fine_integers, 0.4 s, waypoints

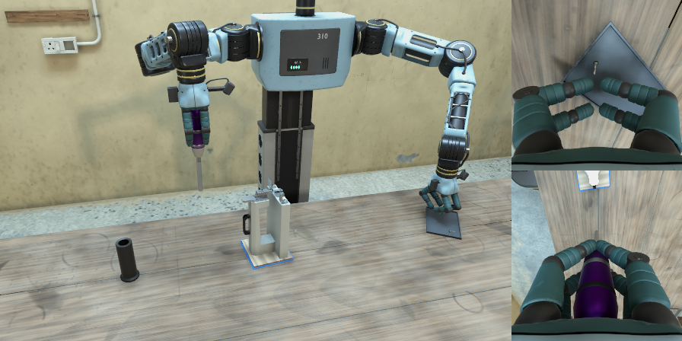R 491 -397 362, 1 2 -100, 100 0 1, 0, tips 20 -7 130, 19 5 131, -19 9 129, -19 -9 129. L 434 347 20, 0 2 -100, 99 16 0, 6, tips 19 11 109, 19 -11 109, -19 -11 109, -19 11 109. Base. Camera 1326 -447 709, -87 19 -46, 22 98 0
49070,-39734,36169,-22187,-22137,-274,0,2003,-686,12953,1857,511,13074,-1857,861,12917,-1857,-865,12947,43420,34744,1995,-20273,-23771,-267,567,1859,1102,10927,1857,-1086,10888,-1857,-1105,10875,-1857,1071,10887,0,0,0

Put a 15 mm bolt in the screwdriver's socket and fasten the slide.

49009,-39755,36270,-22170,-22119,-257,0,1876,136,12586,1857,-1015,12265,-1857,-237,12446,-1857,297,12419,43162,35364,-973,-19667,-24195,-361,595,1859,1115,10867,1857,-1110,10905,-1857,-1130,10892,-1857,1096,10904,-2,-2,0
